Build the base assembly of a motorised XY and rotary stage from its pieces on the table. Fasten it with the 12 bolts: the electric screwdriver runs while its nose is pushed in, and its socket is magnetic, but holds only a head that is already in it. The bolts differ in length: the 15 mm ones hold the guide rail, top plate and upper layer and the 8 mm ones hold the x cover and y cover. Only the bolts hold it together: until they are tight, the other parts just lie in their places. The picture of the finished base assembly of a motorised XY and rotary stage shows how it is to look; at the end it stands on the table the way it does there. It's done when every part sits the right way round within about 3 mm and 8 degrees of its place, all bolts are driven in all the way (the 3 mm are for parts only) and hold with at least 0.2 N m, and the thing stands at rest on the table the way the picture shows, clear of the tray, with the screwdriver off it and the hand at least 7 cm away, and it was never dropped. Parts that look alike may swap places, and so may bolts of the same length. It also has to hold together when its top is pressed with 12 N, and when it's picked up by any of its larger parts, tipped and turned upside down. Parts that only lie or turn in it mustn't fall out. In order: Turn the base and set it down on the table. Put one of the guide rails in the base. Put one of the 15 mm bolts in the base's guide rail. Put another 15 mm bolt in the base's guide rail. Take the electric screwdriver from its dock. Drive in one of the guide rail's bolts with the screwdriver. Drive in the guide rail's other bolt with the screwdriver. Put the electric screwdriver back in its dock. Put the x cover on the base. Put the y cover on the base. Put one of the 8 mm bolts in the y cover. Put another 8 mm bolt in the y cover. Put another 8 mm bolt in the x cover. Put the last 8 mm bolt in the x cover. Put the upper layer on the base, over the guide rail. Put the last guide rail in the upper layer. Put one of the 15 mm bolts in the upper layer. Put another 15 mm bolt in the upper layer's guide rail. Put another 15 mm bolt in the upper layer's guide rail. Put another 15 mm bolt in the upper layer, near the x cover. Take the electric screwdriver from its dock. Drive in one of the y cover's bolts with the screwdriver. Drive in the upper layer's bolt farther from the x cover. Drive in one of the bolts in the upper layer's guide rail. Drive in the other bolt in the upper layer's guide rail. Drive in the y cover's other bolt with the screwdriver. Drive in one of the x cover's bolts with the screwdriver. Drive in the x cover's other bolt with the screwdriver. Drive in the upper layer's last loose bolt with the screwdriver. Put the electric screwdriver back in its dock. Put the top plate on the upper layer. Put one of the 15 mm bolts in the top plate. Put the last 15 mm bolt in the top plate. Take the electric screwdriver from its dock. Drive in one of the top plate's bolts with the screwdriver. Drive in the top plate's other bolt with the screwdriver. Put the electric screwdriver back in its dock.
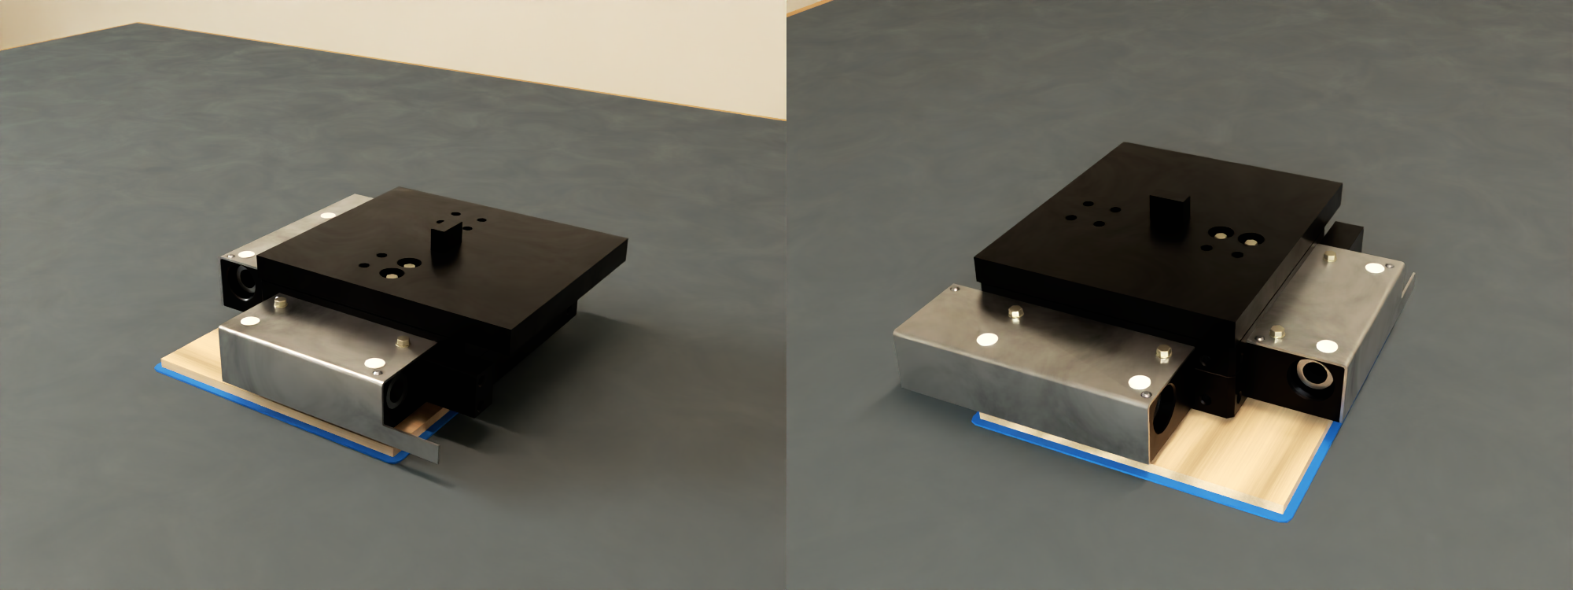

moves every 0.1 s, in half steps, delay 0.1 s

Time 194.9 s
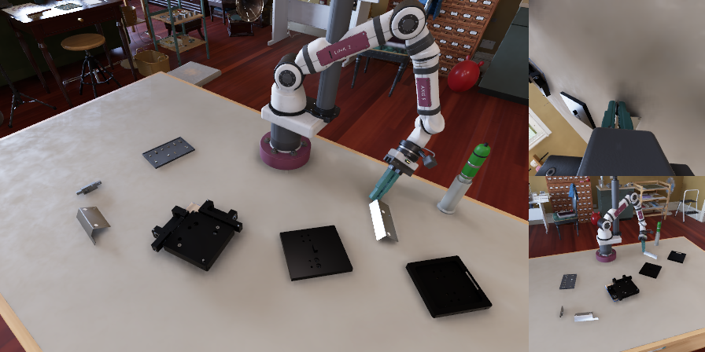C543 R580660397448574458584554492005

hold
R500500500500500500495
hold
hold
hold
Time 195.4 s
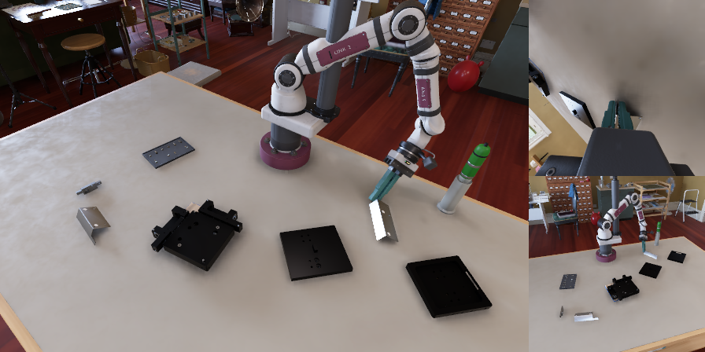C543 R580660397448574458584554492001

hold
hold
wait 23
R499492498
R499474498
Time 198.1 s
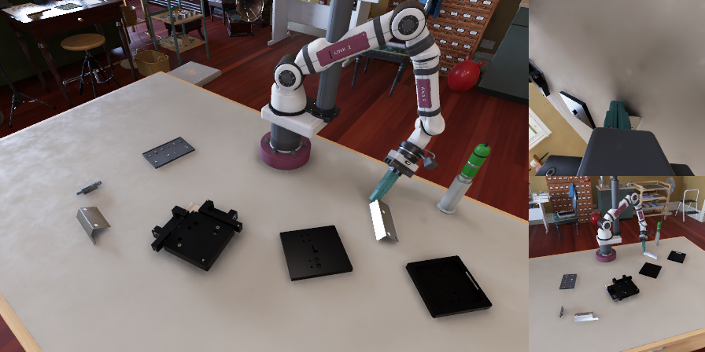C543 R580660396448574458584554492000

R496454493500504500500
R482436482497514497500
R461436468493528492500
R438458454490546488500
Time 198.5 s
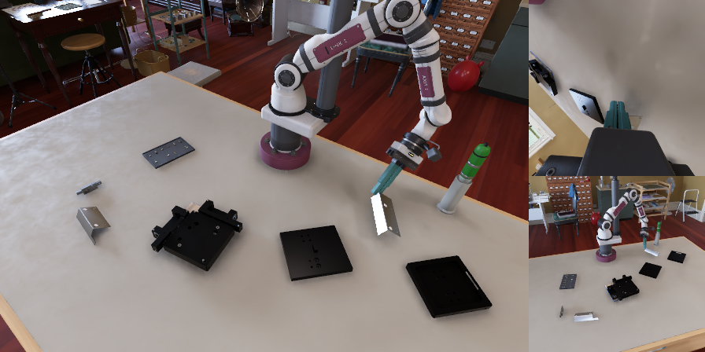C543 R576648393447576462585550483000

R423480446487558485500
R413492447485562486500
R408496451483562486500
R401498457484564488500
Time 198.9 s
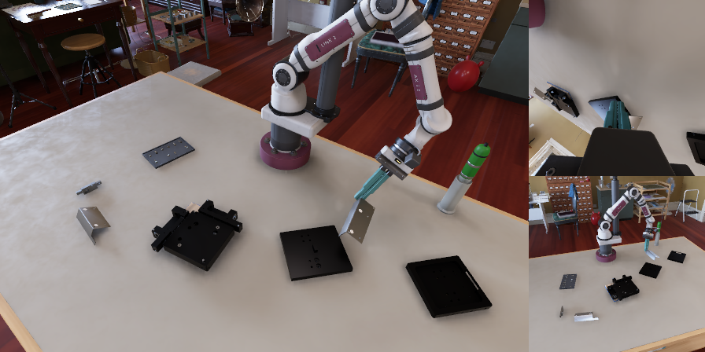C543 R558645381443580480573538443000

R400498466483564491500
R399500470483562491500
R397500477481562491500
R397498486481564493500
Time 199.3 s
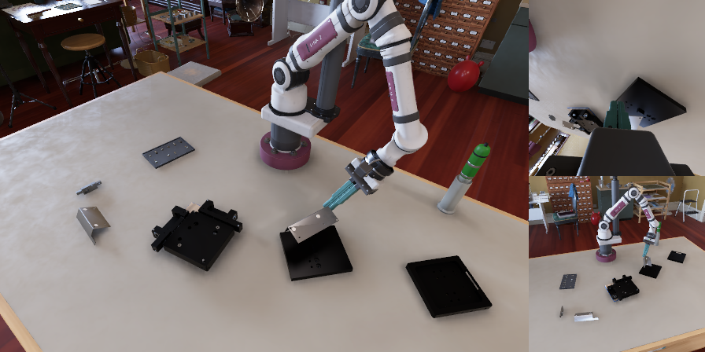C543 R536645375445583497541524412000

R396498494482564495500
R398498500480564498500
R399498506481562500500
R402500513483562499500
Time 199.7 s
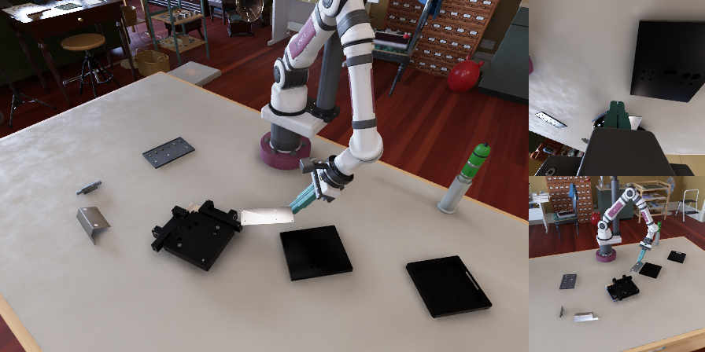C543 R511645375452587513491510401000

R407504518483562499500
R417510521484558503500
R434520518489544504500
R463534509494522502500
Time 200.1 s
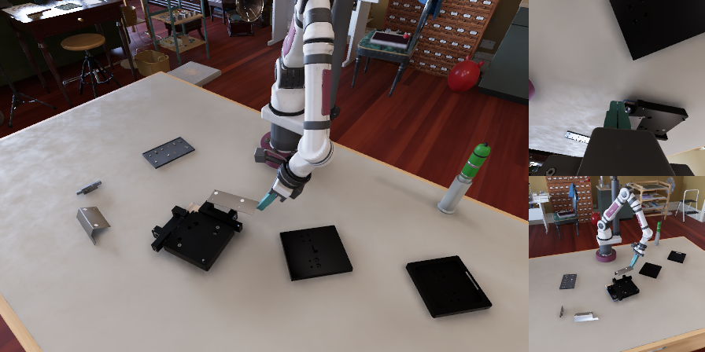C543 R496647379459589521458501409000

R488540502497508503500
R498530501
R500516500
hold
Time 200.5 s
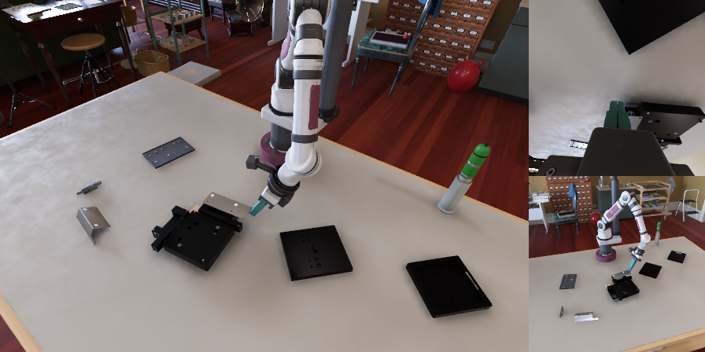C543 R495653379458588521454500411000

hold
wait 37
R499500498
R496504493
R492506488
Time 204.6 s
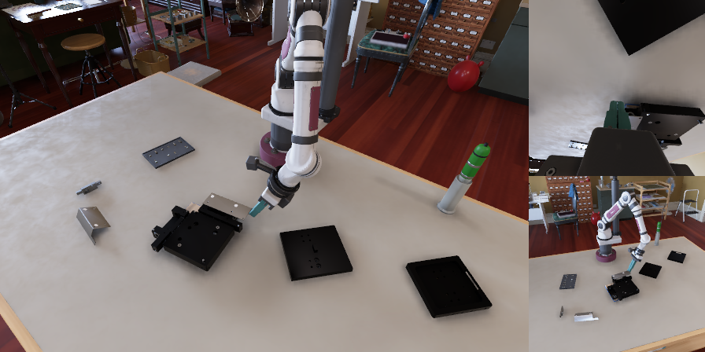C543 R494654379458588521454499411000

R491508484
R491508484
hold
hold
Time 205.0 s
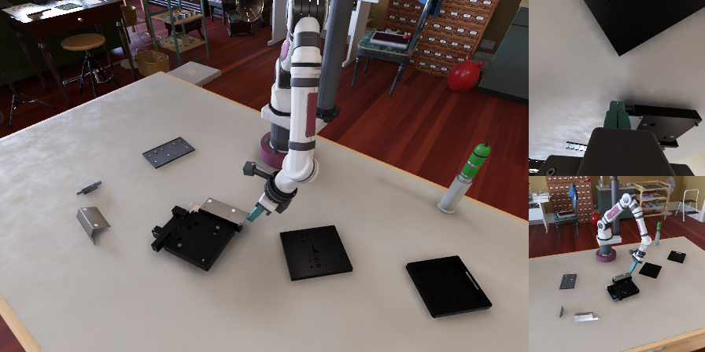C543 R493655376458588521454500411000

R499500498
hold
hold
hold
